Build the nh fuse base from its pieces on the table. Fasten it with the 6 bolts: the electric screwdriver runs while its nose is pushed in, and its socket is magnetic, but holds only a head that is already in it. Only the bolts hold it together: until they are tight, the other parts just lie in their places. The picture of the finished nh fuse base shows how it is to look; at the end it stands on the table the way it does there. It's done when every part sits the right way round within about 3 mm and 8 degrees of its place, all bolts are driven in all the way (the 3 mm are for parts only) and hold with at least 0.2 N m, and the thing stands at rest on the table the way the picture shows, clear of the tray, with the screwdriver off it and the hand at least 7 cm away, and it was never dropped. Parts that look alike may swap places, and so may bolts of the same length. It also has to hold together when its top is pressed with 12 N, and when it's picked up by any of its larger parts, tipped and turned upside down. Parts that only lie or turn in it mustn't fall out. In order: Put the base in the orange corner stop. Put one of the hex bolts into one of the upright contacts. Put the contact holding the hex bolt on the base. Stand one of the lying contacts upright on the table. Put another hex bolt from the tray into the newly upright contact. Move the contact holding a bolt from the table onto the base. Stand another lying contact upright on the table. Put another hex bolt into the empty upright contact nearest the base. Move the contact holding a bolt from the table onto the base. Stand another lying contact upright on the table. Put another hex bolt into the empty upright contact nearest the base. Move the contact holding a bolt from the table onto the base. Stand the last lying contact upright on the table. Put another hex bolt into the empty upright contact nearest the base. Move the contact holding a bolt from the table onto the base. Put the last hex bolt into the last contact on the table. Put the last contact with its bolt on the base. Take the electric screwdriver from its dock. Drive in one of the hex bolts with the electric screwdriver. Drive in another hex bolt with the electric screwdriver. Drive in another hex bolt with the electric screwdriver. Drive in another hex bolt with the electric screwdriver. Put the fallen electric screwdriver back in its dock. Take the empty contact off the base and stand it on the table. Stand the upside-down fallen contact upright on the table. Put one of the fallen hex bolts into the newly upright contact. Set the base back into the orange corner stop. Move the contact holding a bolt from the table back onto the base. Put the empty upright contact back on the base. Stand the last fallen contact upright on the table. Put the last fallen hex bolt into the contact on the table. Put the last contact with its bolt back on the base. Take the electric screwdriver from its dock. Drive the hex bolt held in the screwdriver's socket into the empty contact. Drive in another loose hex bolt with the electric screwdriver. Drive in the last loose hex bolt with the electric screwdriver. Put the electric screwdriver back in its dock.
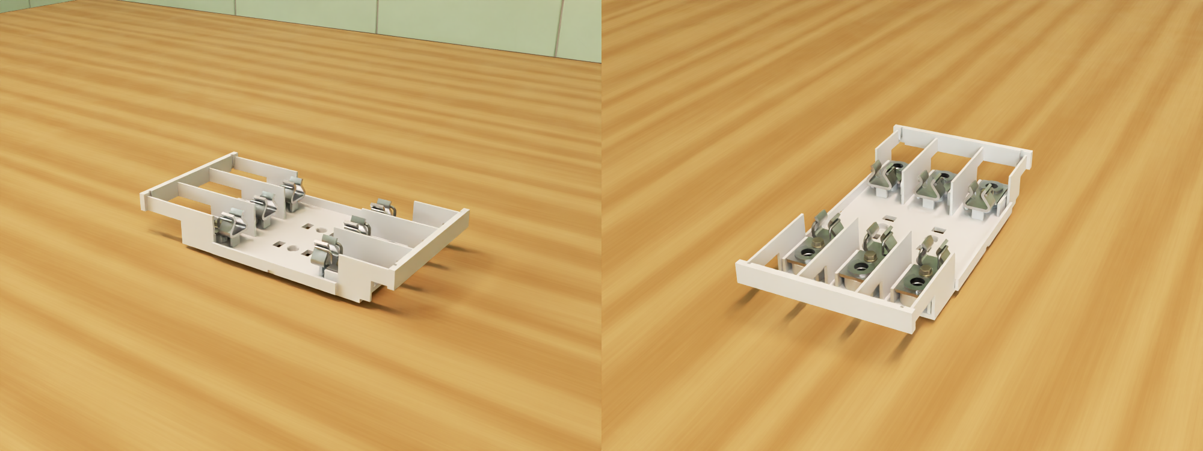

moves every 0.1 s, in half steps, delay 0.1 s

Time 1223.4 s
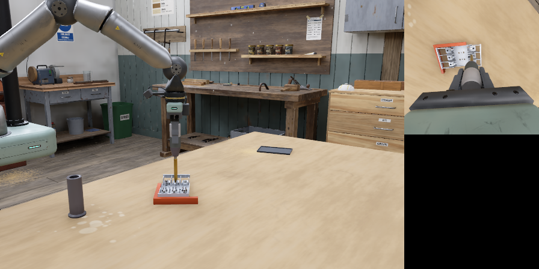C513 R479569534500600499497501600036e402466522

hold
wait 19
R498516504496500500500
R499516516488500501500
R499518526478500499500
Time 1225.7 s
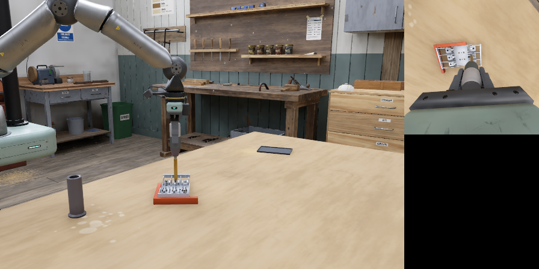C513 R479569535500600497497503600036e402466522

R499520530474500499500
R501520526478500499500
R501518512
R500516502498500500500
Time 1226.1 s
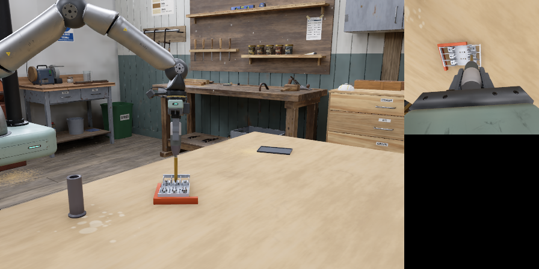C513 R479569541500598478497522598036e403467535

hold
hold
hold
hold
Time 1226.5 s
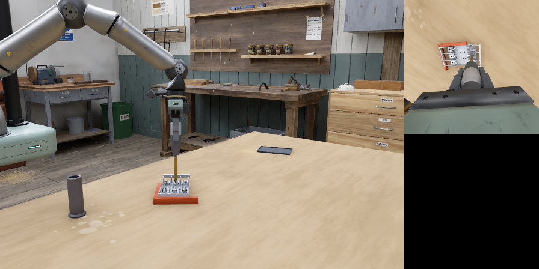C513 R479569541500598478497522598036e403467536

hold
hold
hold
hold
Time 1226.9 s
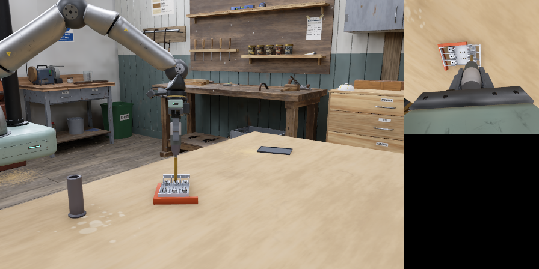C513 R479569541500598478497522598036e403467536

hold
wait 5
R498518506494500500500
R499524524480500499500
R498528534468500499500
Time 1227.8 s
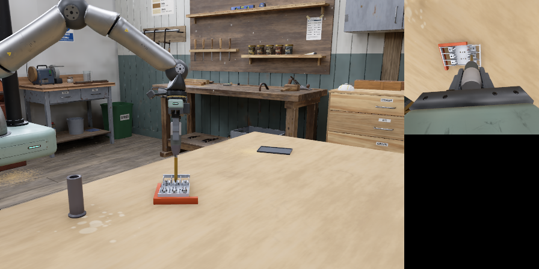C513 R479570543500597474498526597036e403468538

R498530534468500499500
R499524524478500499500
R501512512490500500500
R500502504498500500500
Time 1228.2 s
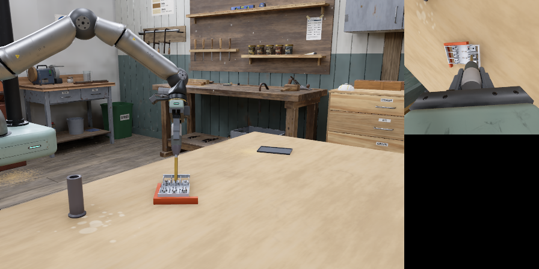C513 R479572550501588453498547588036e404475553

R500496500
R500492500
R500488500
R500480508
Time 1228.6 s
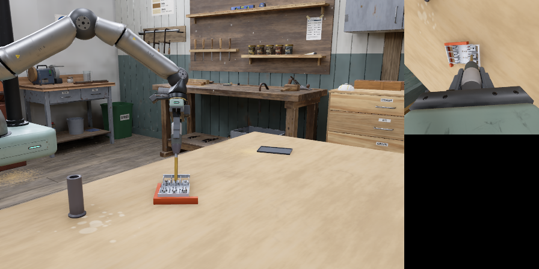C513 R479571551501588453498547588036e404475554

R499474514
R499470516
R501470518
R501478514
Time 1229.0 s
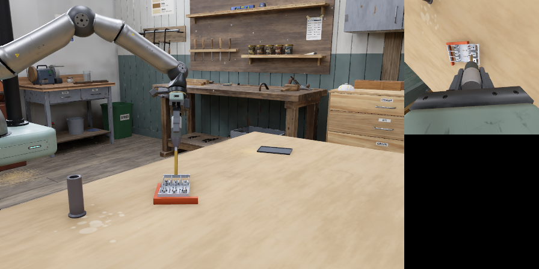C513 R479565554501588453498547588036e402472554

R500490506
hold
hold
hold
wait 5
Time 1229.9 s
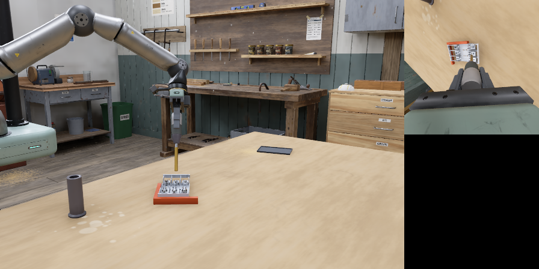C513 R479564555501588453498547588036e402472555

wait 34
R498496494504500500500
R495490480512500501500
R492482464522500501500
R488478453532500501500
R486478447538500500500
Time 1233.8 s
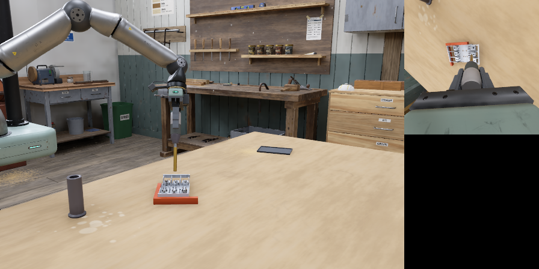C513 R478562551500592461497539592036e401467549

R485482445536500500500
R488490451532500501500
R490492460526500501500
R493492472518500501500
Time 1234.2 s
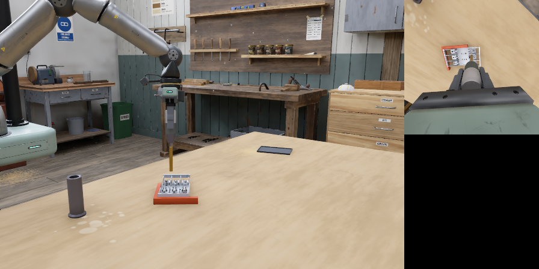C513 R475559539500599488497512599036e396458531

R493494482512500501500
R495496488508500500500
R498498492504500500500
R498498496
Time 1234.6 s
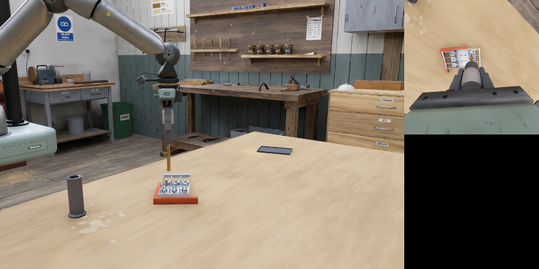C513 R474558534500600499497501600036e395457523

hold
R500498500
hold
hold
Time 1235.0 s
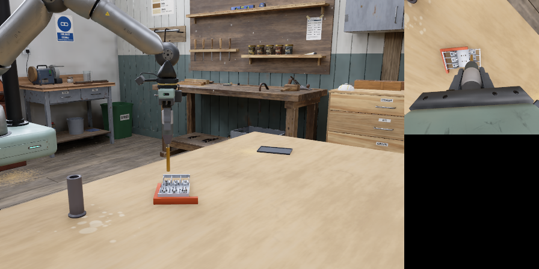C513 R473558534500600499497501600036e395457523

hold
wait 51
R500502500
R494516500500502500500
R488536499500506498500e505506488
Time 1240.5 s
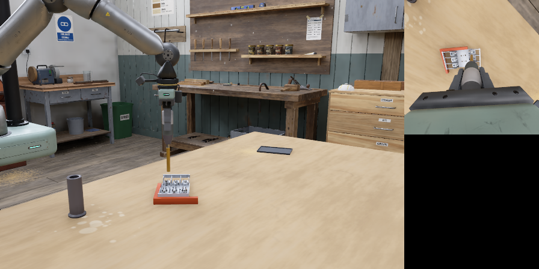C513 R473559534500600499498501600036e395457523

R488536499502506498500
R494518498
R498502502
hold
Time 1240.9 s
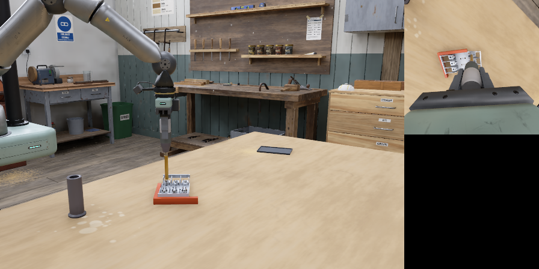C513 R472565534501600500501500600036e396458521

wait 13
B500499501
hold
hold
hold
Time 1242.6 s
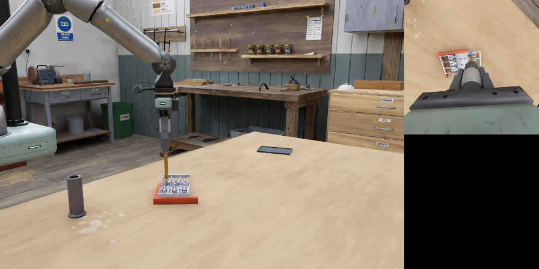C513 R471565534501600500500500600036e395458521

hold
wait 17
R500500500
R500506500
R500512500e500514500
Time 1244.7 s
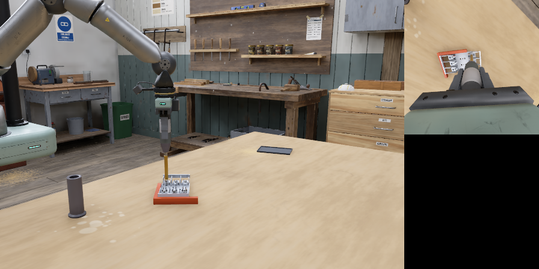C513 R471565534501600500500500600036e396458521

R500510500
hold
hold
hold
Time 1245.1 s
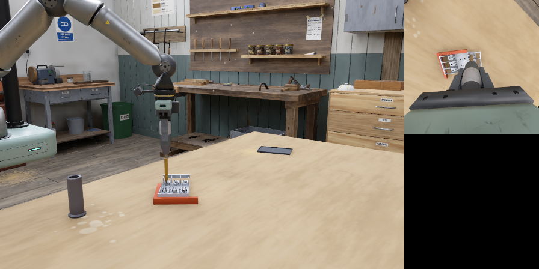C513 R471567534501600500500500600036e396460521

hold
hold
hold
hold
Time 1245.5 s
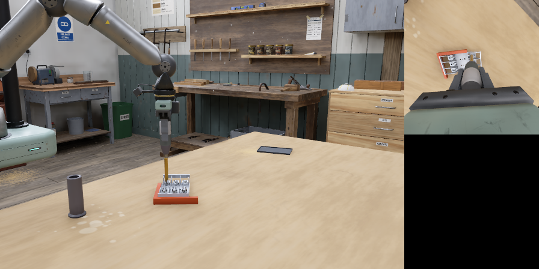C513 R471567534501600500500500600036e396460521

hold
hold
hold
hold
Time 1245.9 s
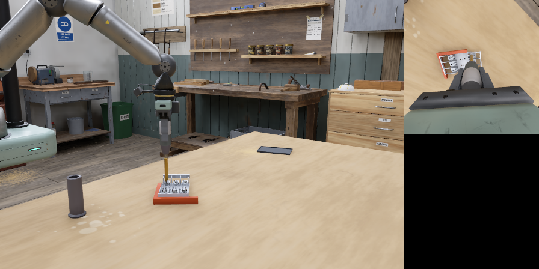C513 R471567534501600500500500600036e396460521

hold
hold
hold
hold
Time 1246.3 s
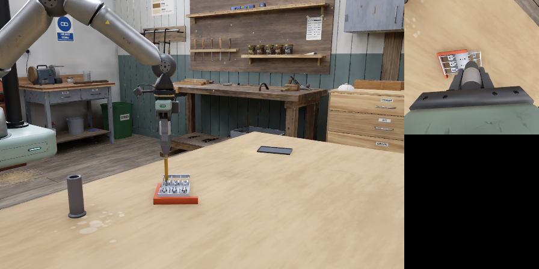C513 R471567534501600500500500600036e396460521

hold
hold
hold
hold
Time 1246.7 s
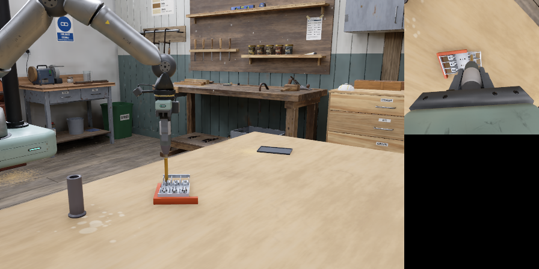C513 R471567534501600500500500600036e396460521

hold
hold
hold
hold
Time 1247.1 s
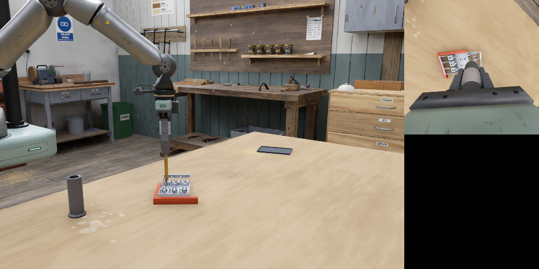C513 R471567534501600500500500600036e396460521

hold
hold
hold
hold
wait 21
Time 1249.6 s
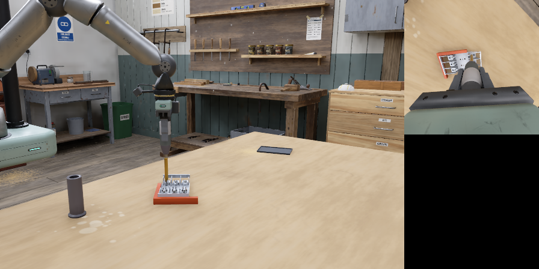C513 R471567534501600500500500600036e396460521

hold
R500504500
R500512500e500514500
R500522500
R500524500e500524498
hold
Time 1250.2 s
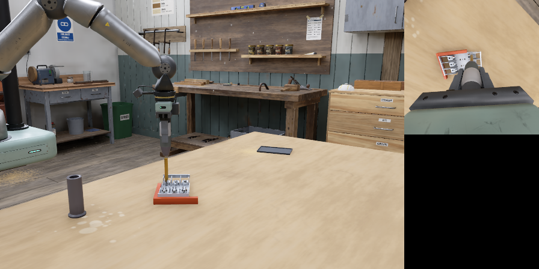C513 R471568534501600500500500600036e395463521

hold
hold
hold
hold
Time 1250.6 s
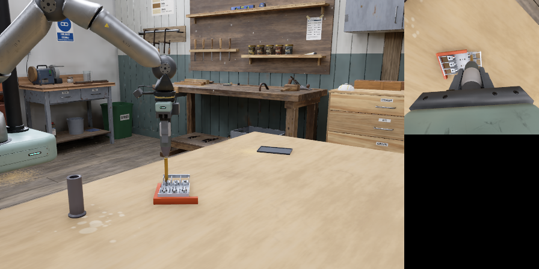C513 R471568534501600500500500600036e395463521

hold
hold
hold
hold
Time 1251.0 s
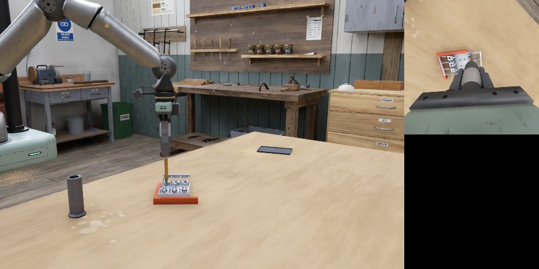C513 R471568534501600500500500600036e395463521

hold
hold
hold
hold
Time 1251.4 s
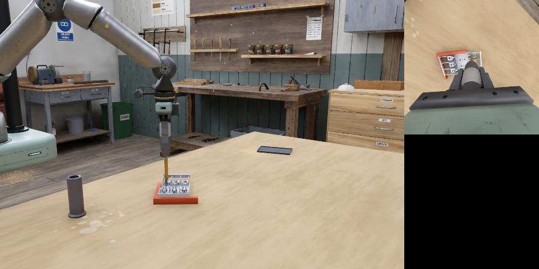C513 R471568534501600500500500600036e395463521

hold
hold
hold
hold
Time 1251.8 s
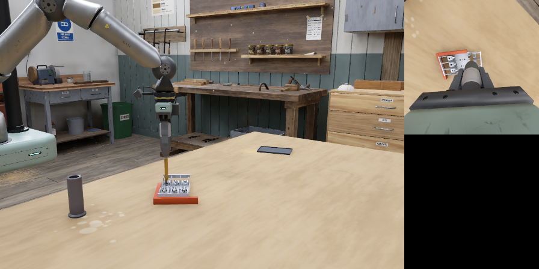C513 R471568534501600500500500600036e395463521

hold
hold
hold
hold
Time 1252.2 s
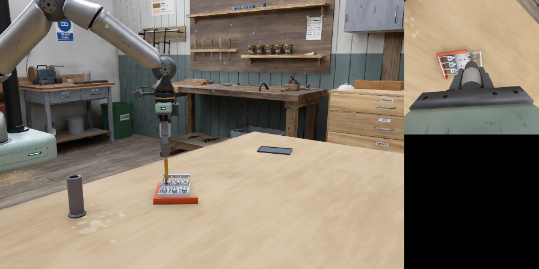C513 R471568534501600500500500600036e395463521

hold
hold
hold
hold
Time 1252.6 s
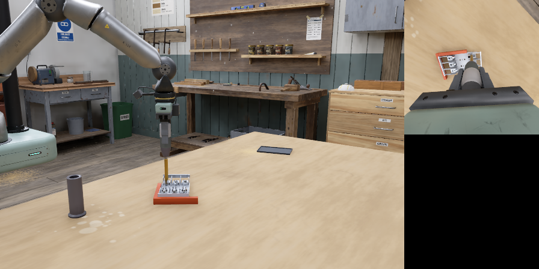C513 R471569534501600500499500600036e395463521

hold
hold
hold
hold
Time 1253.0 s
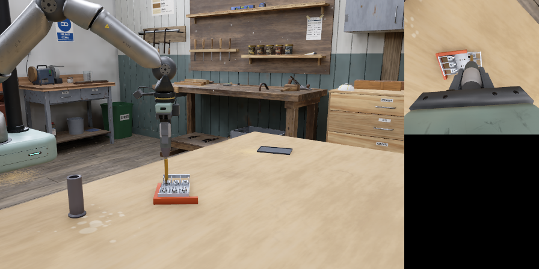C513 R471569534501600500500500600036e395463521

hold
hold
hold
hold
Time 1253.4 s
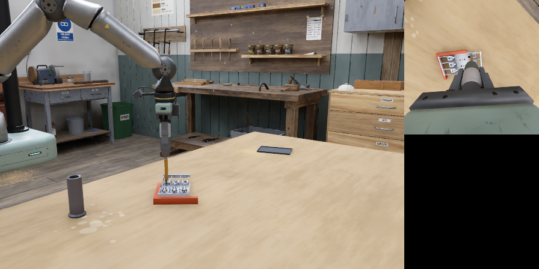C513 R471569534501600500500500600036e395463521

hold
hold
hold
hold
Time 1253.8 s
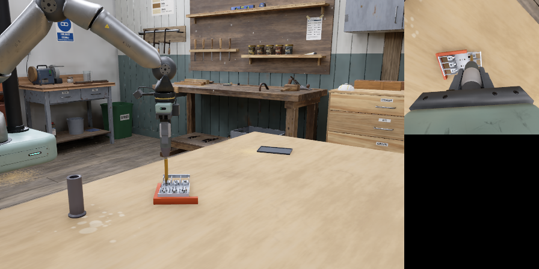C513 R471569534501600500500500600036e395463521

hold
hold
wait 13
R500514508494500500500
R501514518484500499500
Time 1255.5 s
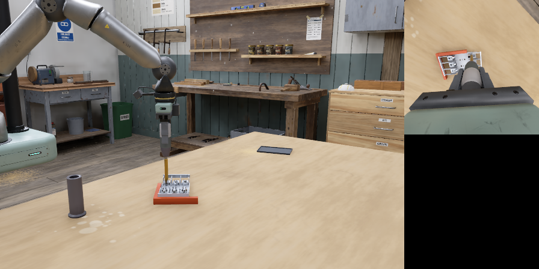C513 R471569534501600499500501600035e395463521

R499516528476500499500
R499518530474500499500
R499518522482500499500
R500516508
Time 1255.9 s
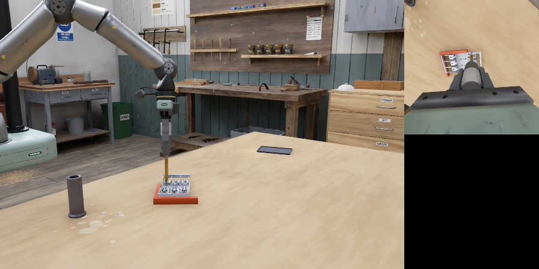C513 R471569540501598481500519598036e396464532

R500514498500500500500
R500514498
hold
hold
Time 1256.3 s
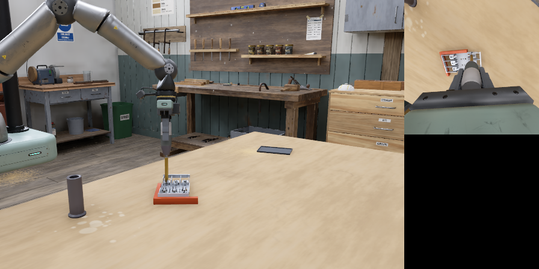C513 R471569541501598479501521598036e396464534

hold
hold
hold
hold
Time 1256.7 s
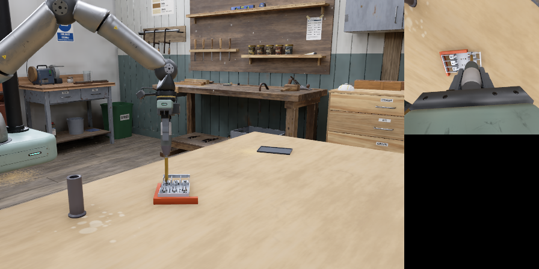C513 R471569541501598479501521598036e396464534

hold
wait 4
R500516504494500500500
R501522522482500501500
R502526536470500499500
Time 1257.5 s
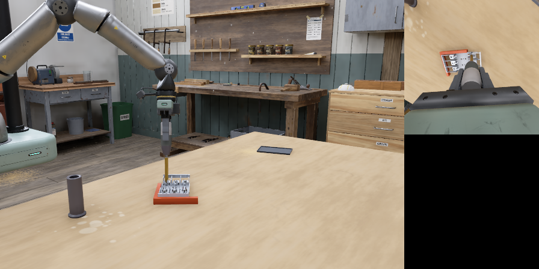C513 R471569541501597478501522597036e396465536

R500528538468500499500
R497524530476500499500
R499514516488500499500
R500504506498500500500
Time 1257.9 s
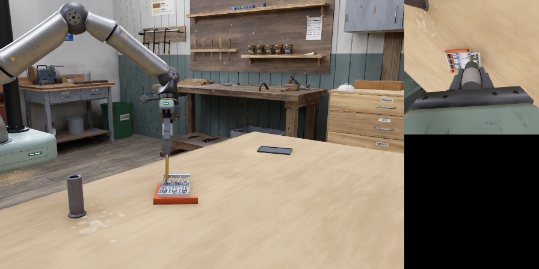C513 R471572550502588453501547588036e398472553

R502496502
R500492502502500500500
R498488504
R498480508
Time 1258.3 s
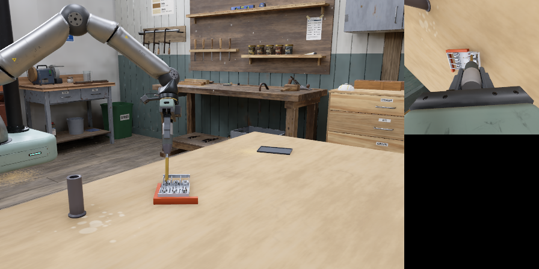C513 R471571551502588453501547588036e398471553

R499474514
R499472518
R499472516
R501476512
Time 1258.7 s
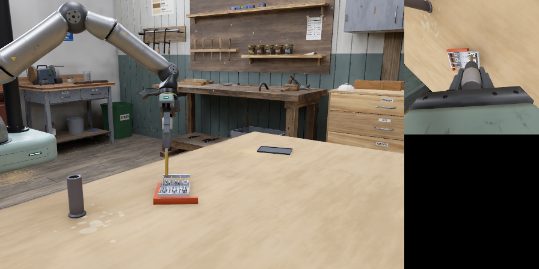C513 R471567554502588453501547588036e396469553

R500486506
hold
hold
hold
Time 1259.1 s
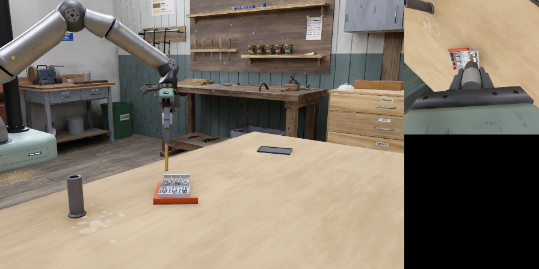C513 R471564555502588453501547588036e396468553

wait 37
R502498494
R511494477506500500500
R520490459514498501500
R525486445520498501500
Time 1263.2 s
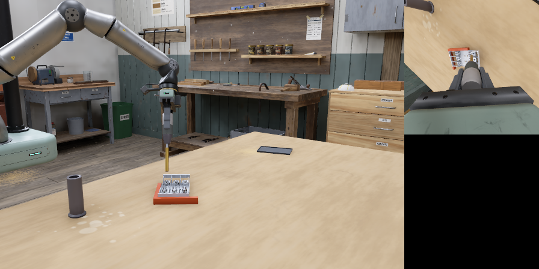C513 R472563553502589455501545589036e396468552

R529484435522498501500
R533484428524498501500
R533486426524498501500
R533488426524498501500
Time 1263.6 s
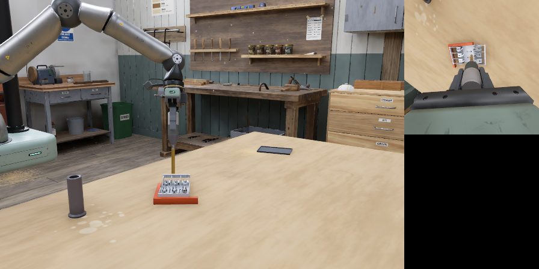C513 R478560539501596471499529596036e397466538

R531490427522498501500
R529494431522500501500
R525498439520500501500
R520498451516498499500
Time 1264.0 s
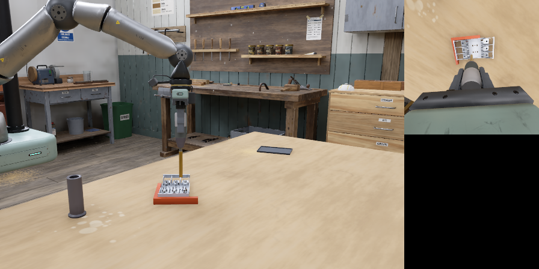C513 R485559523500599489498511599036e400469523

R512496465512498499500
R509494476508500500500
R507496484
R506498490502500500500
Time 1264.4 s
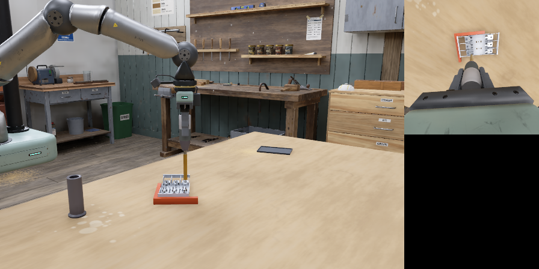C513 R489558514500600499497501600036e402473514

R504498494
hold
hold
hold
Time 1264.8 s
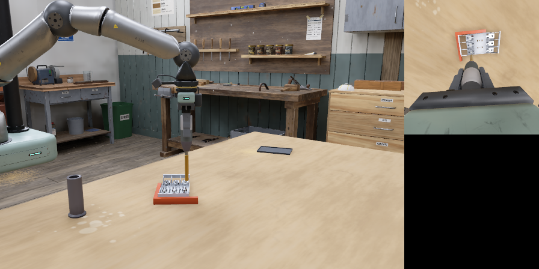C513 R490558512500600500497500600036e403474513

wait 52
R498500498500498500500
R496510498500486502500e499506486
R492524498500470500500
R490532496500460500500e497508468
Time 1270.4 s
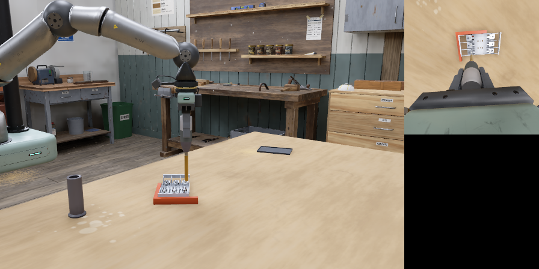C513 R489559512500600500492500600036e403475512

R492524500500462498500
R496512500500478498500e497504480
hold
hold
